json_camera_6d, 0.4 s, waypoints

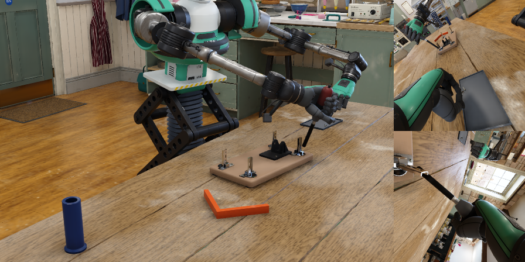R 411 -36 1533, 79 54 -29, 47 -24 85, 0, tips 35 63 103, 20 37 70, 5 35 70, -9 31 66, -21 29 65. L 496 -65 1970, -18 94 30, 55 -16 82, 0, tips 18 -41 106, 19 -54 108, 7 -44 67, -10 -41 59, -22 -40 54. Base. Camera 594, -1 -95 -31
{"right": {"position": [0.411, -0.036, 1.533], "rotation": [-0.386, 0.810, 0.441, 0.474, -0.236, 0.848], "gripper": 0.000, "thumb": [0.035, 0.063, 0.103], "index": [0.020, 0.037, 0.070], "middle": [0.005, 0.035, 0.070], "ring": [-0.009, 0.031, 0.066], "little": [-0.021, 0.029, 0.065]}, "left": {"position": [0.496, -0.065, 1.970], "rotation": [-0.814, -0.313, 0.490, 0.553, -0.160, 0.817], "gripper": 0.000, "thumb": [0.018, -0.041, 0.106], "index": [0.019, -0.054, 0.108], "middle": [0.007, -0.044, 0.067], "ring": [-0.010, -0.041, 0.059], "little": [-0.022, -0.040, 0.054]}, "base": [0.000, 0.000, 0.000]}

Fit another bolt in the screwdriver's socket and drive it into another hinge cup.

{"right": {"position": [0.410, -0.040, 1.533], "rotation": [-0.389, 0.808, 0.442, 0.473, -0.236, 0.848], "gripper": 0.000, "thumb": [0.035, 0.065, 0.102], "index": [0.021, 0.045, 0.057], "middle": [0.005, 0.043, 0.057], "ring": [-0.010, 0.041, 0.051], "little": [-0.021, 0.039, 0.048]}, "left": {"position": [0.471, -0.066, 1.934], "rotation": [-0.924, -0.361, 0.127, 0.172, -0.095, 0.981], "gripper": 0.000, "thumb": [0.018, -0.042, 0.105], "index": [0.019, -0.052, 0.107], "middle": [0.007, -0.045, 0.066], "ring": [-0.010, -0.041, 0.059], "little": [-0.022, -0.040, 0.054]}, "base": [0.000, 0.000, 0.001]}
